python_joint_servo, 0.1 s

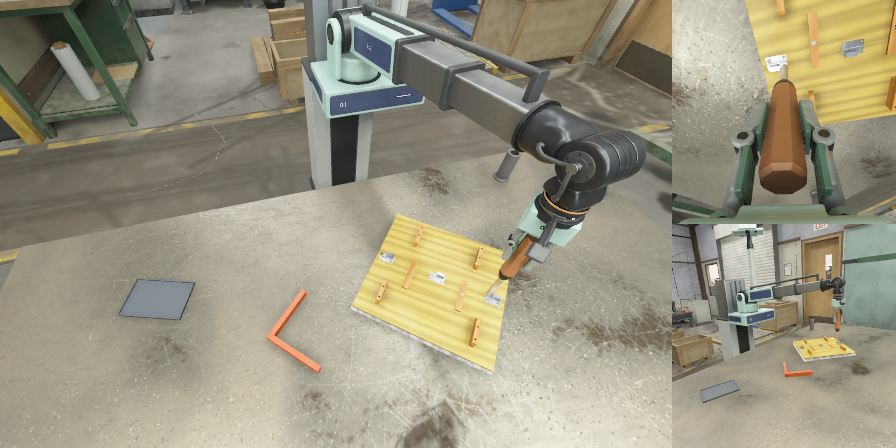R joints -6 96 154 154 0 -95 -123, 812 83 183, 1 0 -100, -77 -63 -1, 27. Torso joints 605. Base. Camera 1029 -334 670, -61 16 -77, 26 96 -1
arm.servo_j([-0.106, 1.667, 0.154, 0.154, 0.006, -1.658, -2.153])
arm.gripper.move(0.027)
torso.move(0.605)
base.move(0.000, 0.000, 0.000)

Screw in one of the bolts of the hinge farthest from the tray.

arm.servo_j([-0.107, 1.660, 0.154, 0.154, 0.000, -1.645, -2.152])
arm.gripper.move(0.010)
